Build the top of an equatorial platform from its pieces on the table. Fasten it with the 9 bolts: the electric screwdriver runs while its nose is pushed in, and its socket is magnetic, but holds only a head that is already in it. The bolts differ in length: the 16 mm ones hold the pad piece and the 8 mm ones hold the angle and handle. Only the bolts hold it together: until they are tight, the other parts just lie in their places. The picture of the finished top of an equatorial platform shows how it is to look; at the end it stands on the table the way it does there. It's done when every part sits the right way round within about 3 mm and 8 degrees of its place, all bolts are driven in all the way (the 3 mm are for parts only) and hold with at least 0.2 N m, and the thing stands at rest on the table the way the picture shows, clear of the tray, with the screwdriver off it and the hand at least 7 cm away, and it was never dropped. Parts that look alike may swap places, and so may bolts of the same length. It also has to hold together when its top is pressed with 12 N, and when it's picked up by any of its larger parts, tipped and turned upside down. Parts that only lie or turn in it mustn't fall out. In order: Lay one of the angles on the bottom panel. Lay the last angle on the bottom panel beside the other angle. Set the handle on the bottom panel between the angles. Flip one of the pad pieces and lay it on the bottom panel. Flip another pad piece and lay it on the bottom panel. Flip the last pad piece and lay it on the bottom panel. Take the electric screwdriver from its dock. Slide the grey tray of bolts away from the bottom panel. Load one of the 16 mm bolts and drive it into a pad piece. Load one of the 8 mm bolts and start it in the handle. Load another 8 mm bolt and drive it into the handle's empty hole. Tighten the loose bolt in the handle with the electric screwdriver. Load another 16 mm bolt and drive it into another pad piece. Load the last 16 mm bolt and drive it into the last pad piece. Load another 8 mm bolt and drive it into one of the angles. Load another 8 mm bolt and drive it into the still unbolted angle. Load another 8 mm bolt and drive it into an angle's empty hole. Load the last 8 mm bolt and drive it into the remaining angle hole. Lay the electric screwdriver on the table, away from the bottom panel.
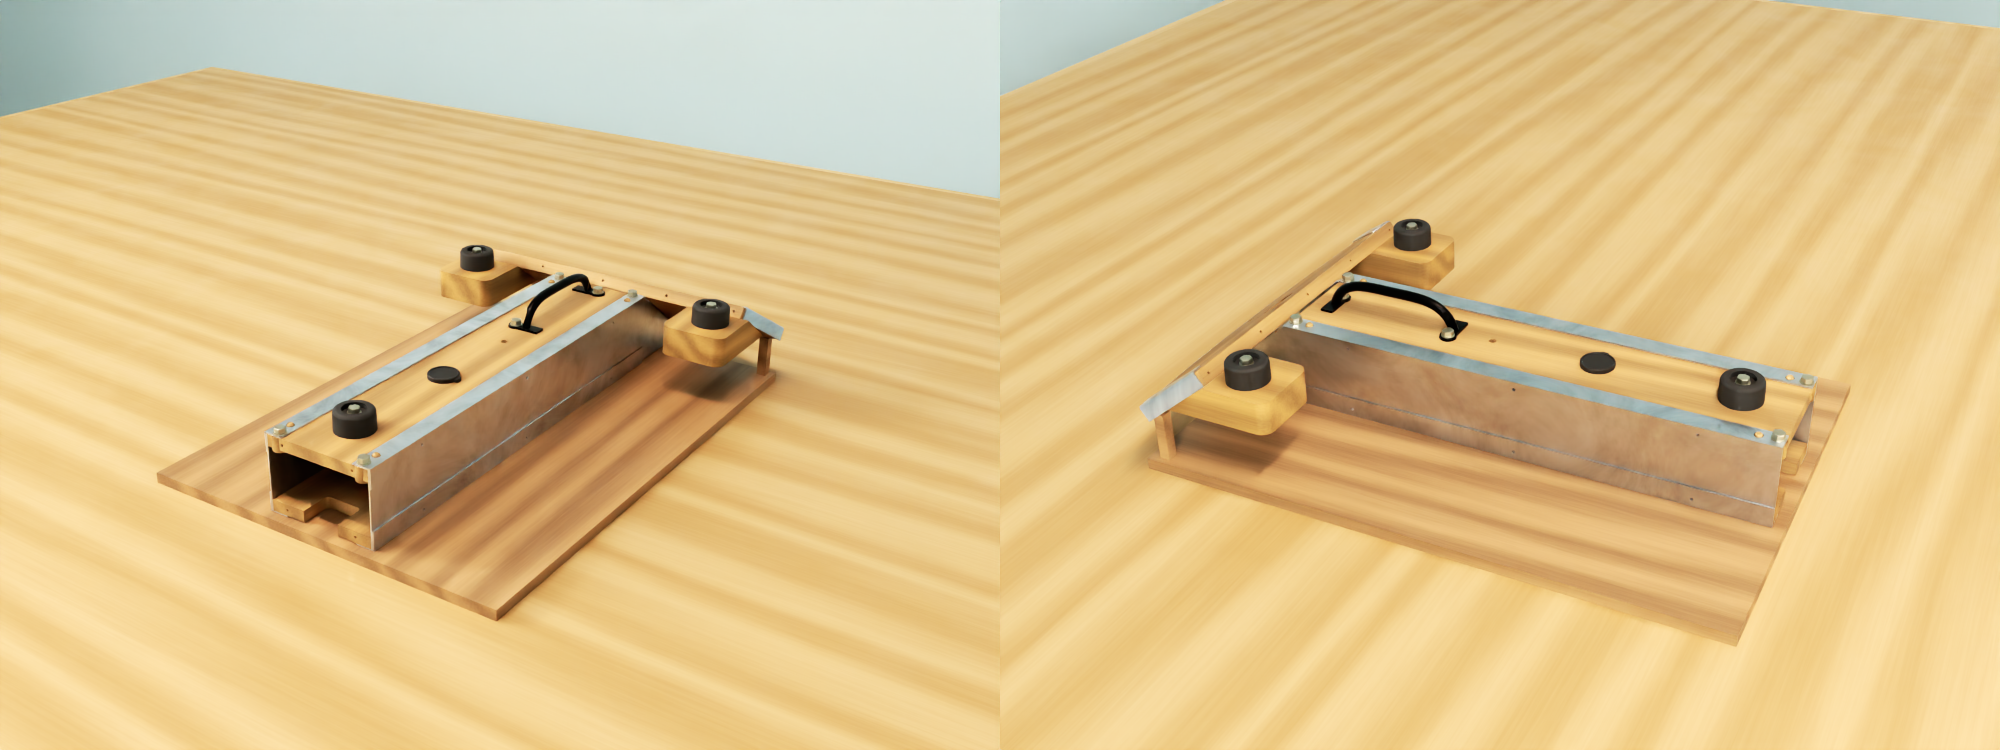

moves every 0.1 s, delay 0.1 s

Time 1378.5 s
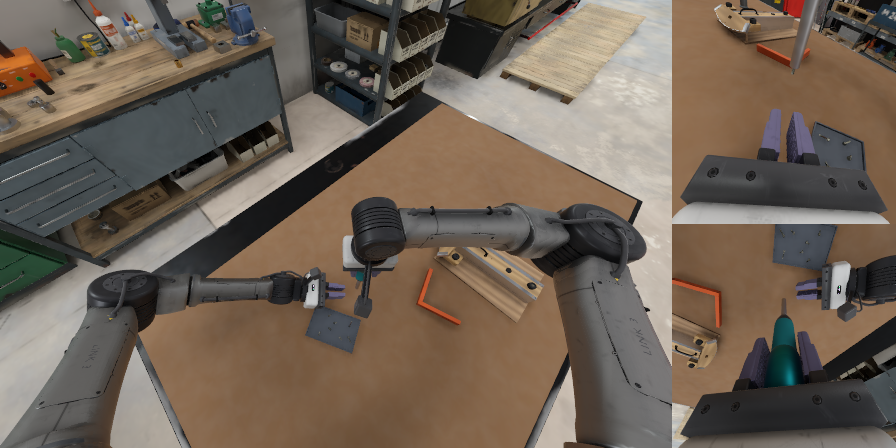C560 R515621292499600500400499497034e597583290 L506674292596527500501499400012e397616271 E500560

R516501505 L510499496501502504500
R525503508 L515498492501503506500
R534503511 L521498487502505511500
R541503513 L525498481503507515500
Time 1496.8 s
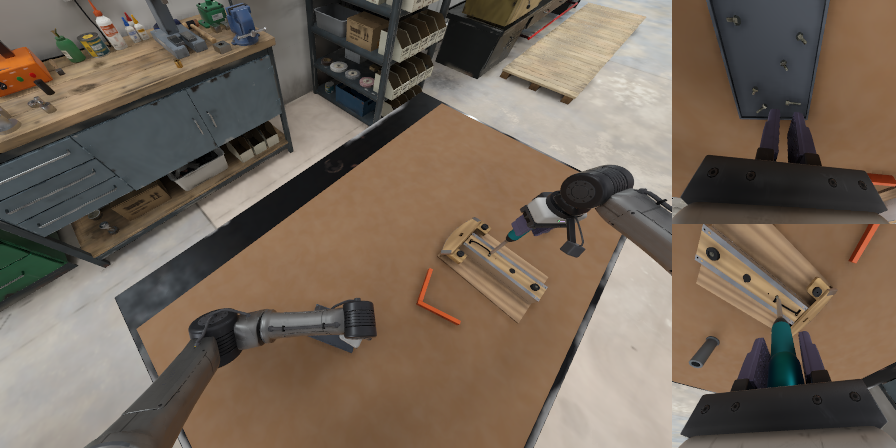C560 R624632324499600502400499497036e645580243 L513684267501600501546499589014e433646258 E500560

hold
hold
hold
hold
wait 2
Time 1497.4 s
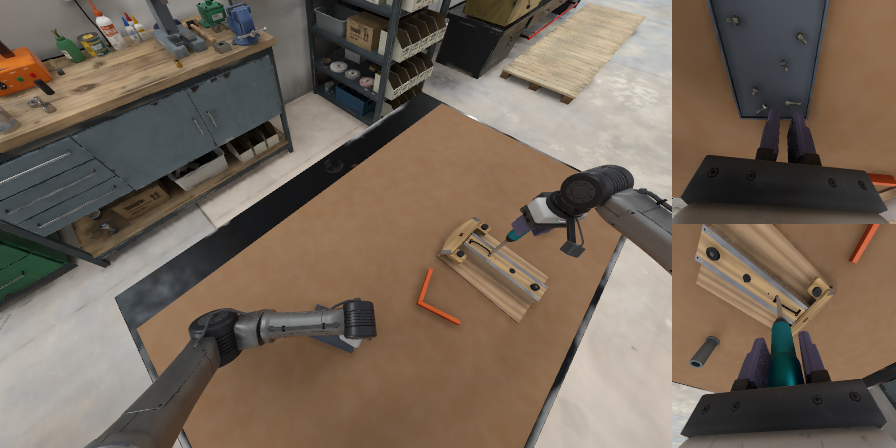C560 R624632324499600502400499497036e645580243 L513684267501600501546499589014e433646258 E500560

hold
hold
hold
hold
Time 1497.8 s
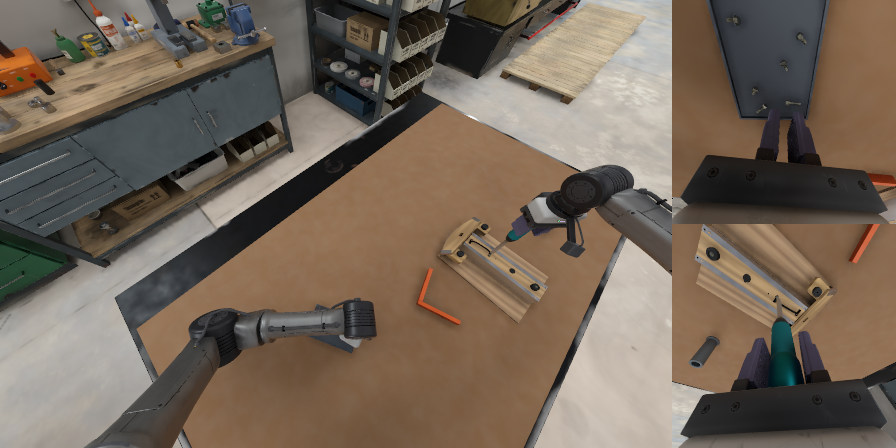C560 R624632324499600502400499497036e645580243 L513684267501600501546499589014e433646258 E500560

hold
hold
hold
hold
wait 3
